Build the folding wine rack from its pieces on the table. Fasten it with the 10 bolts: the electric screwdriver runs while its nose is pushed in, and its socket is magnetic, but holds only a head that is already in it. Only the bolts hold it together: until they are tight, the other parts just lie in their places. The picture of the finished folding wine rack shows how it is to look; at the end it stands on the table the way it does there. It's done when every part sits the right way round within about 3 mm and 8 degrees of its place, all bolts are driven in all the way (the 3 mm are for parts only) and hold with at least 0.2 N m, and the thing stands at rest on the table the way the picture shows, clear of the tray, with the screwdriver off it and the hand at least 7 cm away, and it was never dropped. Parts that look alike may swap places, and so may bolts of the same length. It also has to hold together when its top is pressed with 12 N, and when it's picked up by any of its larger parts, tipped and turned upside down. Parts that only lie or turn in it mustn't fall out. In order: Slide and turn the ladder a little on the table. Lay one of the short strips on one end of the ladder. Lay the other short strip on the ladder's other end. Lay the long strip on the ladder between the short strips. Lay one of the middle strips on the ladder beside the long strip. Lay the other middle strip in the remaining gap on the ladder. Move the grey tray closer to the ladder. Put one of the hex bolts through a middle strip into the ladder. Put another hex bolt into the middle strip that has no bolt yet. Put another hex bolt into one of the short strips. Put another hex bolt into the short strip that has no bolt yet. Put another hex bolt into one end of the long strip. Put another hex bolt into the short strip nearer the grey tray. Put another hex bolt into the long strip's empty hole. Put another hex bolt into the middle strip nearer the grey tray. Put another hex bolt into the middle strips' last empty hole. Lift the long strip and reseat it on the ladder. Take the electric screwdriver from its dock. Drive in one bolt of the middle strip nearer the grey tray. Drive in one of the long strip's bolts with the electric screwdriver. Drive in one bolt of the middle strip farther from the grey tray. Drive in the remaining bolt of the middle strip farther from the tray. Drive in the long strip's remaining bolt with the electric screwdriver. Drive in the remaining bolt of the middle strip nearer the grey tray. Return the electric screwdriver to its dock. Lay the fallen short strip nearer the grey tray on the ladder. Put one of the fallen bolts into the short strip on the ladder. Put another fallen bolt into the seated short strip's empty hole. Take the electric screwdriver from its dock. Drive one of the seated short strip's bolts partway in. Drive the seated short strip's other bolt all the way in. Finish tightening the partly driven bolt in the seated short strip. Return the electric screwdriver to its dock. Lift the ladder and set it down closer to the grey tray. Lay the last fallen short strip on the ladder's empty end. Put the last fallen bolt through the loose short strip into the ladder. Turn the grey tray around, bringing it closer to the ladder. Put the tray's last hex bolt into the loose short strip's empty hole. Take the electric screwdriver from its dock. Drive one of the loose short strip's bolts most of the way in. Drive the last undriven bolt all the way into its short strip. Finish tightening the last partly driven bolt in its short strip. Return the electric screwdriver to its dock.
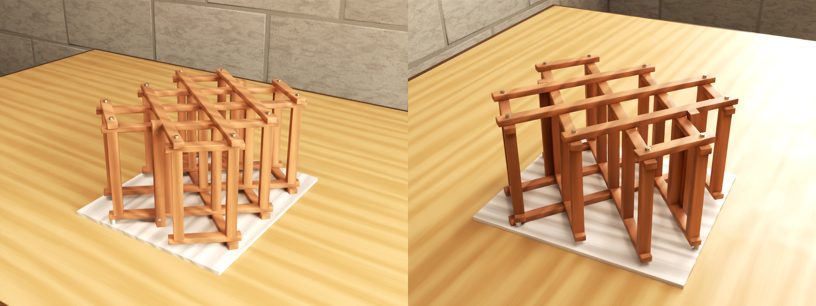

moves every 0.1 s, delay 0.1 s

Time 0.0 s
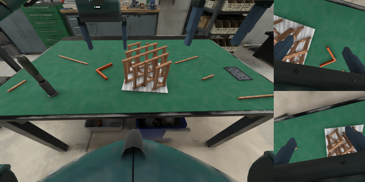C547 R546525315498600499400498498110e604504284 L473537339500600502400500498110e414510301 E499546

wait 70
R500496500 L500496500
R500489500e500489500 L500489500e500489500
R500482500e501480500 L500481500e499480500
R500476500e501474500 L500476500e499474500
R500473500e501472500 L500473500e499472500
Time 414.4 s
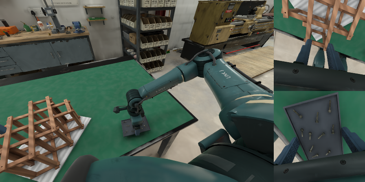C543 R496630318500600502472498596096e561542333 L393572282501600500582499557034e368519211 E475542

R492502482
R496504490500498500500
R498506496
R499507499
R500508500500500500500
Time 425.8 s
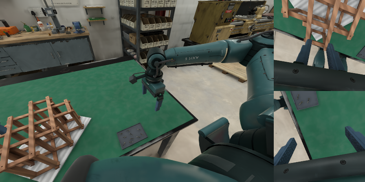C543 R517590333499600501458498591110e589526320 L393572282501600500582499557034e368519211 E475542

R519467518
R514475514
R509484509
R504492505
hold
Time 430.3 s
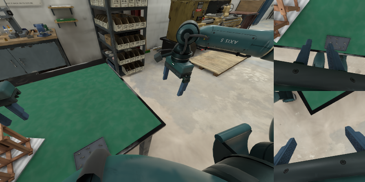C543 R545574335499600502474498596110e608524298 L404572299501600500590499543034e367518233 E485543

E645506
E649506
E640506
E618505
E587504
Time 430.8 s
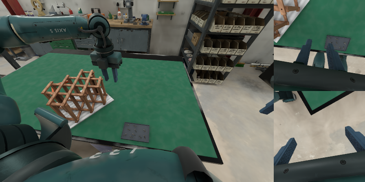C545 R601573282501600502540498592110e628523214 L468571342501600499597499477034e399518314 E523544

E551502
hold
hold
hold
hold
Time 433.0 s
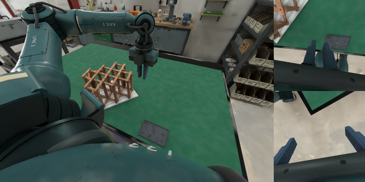C545 R613573248501600501565498576110e617523175 L504572345500600498584499446016e430518340 E541545

L508516489492523499500
L509518487491526498500
L509519486491527497500
L509519486491527496500
L509518486491526495500e511506505
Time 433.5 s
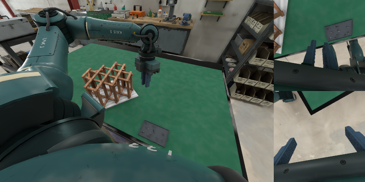C545 R613573248501600501565498576110e617523175 L508580339498599485555488417016e434521343 E541545

L510518486491527495500
L510518486491527494500
L509519486490526493500
L510519487490526491500
L510519486491525491500
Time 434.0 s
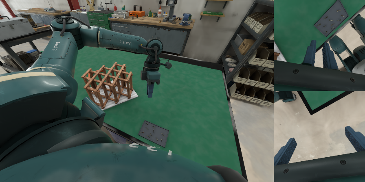C545 R613573248501600501565498576110e617523175 L514591332496595469507469405016e441526345 E541545

L509518486491525490500
L509518486490525489500
L509518486490525488500e513513503
Re500502500 L510518486491524488500
L510518486491524487500e513516502
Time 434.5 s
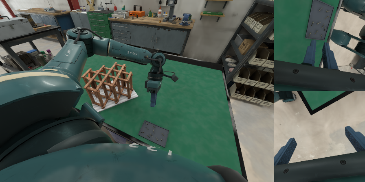C545 R613573248501600501565498576110e617523175 L518600326495590456463457417016e448534347 E541545

L509519486490524486500
L510518486490523485500
L509518486490522485500
L509518486490522484500
L509518487490521483500
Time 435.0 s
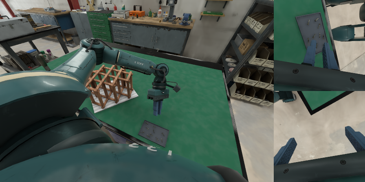C545 R613573248501600501565498576110e617523175 L524610318494581441420461454016e455543348 E541545

L509519487490520482500
L509518487490520481500
L509518486490520480500
L508518486489520480500e513521494
L506519486492514485500
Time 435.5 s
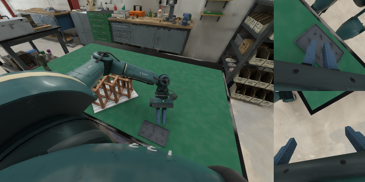C545 R613573248501600501565498576110e617523175 L529620310494570429401486495016e461556346 E541545

L504519488
L502516492
L501510495
L500505498
hold
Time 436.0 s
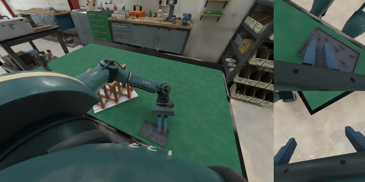C545 R613573248501600501565498576110e617523175 L531628305494566425400500508016e465562344 E541545

L500500500
hold
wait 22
L500500499500500500494
L500501497
L499502494500499500500
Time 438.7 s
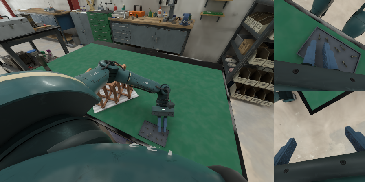C545 R613573248501600501565498576110e617523175 L531629305494566425400499507015e465563344 E541545

L499503488500497500500
L499505483500496500500
L499507484
L499508487500499500500
L500506493
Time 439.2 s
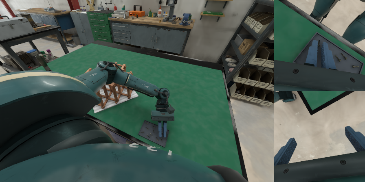C545 R613573248501600501565498576110e617523175 L531631299497566425400499503010e463564343 E541545

L500504497
hold
hold
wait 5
L500502500
L500503500
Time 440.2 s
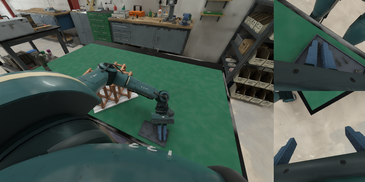C545 R613573248501600501565498576110e617523175 L530633296497566425400500503010e464565343 E541545

L500504500
L500503500
L500503500
hold
L500500500
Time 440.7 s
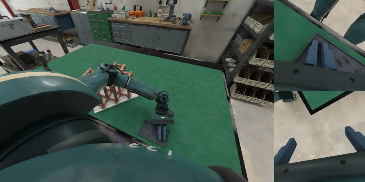C545 R613573248501600501565498576110e617523175 L531635297497566425400500503010e464566342 E541545

hold
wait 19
L500500500500500500490
hold
hold
hold
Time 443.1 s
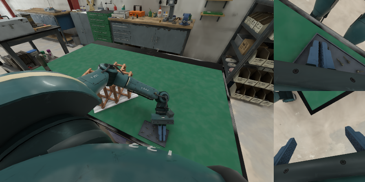C545 R613573248501600501565498576110e617523175 L530634296497566425400500503006e464566342 E541545

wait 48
L500499500
L500496500
L499491502
L498484506
L494478512502499503500
L489473523506496510500
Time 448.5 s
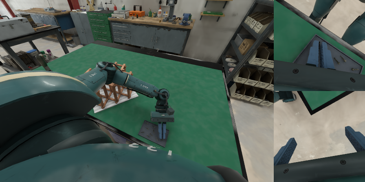C545 R613573248501600501565498576110e617523175 L530630298497566425400499503006e463564343 E541545

L484472532510493517500
L482471538512492519500
L481471540512492518500
L480472541512492517500
L480472542512492516500e493472503
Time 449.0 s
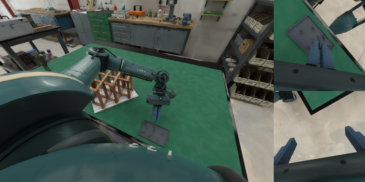C545 R613573248501600501565498576110e617523175 L521614316486577438405472487006e457550347 E541545

L481471542513491516500
L481472542514491515500
L480474541514491514500
L479474543515490514500
L478479545515490514500
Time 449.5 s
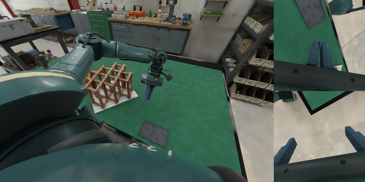C545 R613574248501600501565498576110e617523175 L511600339473585455420454462006e453538348 E541545

L478484546515490513500
L478488548516490511500e499486499
L477490549517490511500
L477490550518490510500
L478491550517490509500
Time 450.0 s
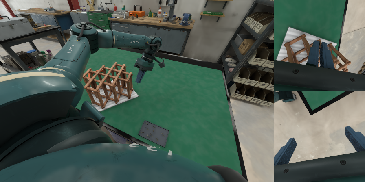C545 R613573248501600501565498576110e617523175 L499592364462588474440454434006e452530347 E541545

L478491551518490509500
L478491551518489508500
L478490550519489507500
L478489549519490506500
L478490549520490506500
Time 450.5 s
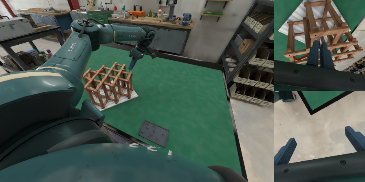C545 R613573248501600501565498576110e617523175 L488587388453588491460470413006e454527347 E541545

L479491548520491505500
L481493543519491504500
L486498534515493503500
L492506521508497501500
L497512511503500500500
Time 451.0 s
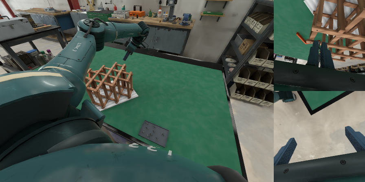C545 R613573248501600501565498576110e617523175 L477582412446583511479499402006e458527347 E541545

L499514504
L500512501
L501508500
L501505500
hold
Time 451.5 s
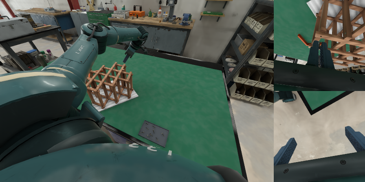C545 R613573248501600501565498576110e617523175 L477587413446583513478501402006e460530348 E541545

hold
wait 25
L500502500
L500504500499500501500
L500505500
L500505500
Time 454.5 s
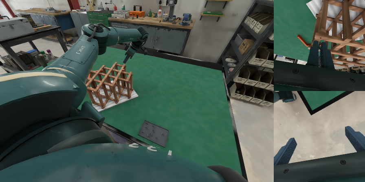C545 R613573248501600501565498576110e617523175 L477588413446583512478500402006e460531348 E541545

L500504500
L500504500
hold
L500502500
L500502500
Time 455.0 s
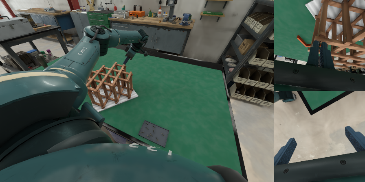C545 R613573248501600501565498576110e617523175 L477591413446583512478499402006e461532348 E541545

L500503500
L501503500
L500500500
hold
hold
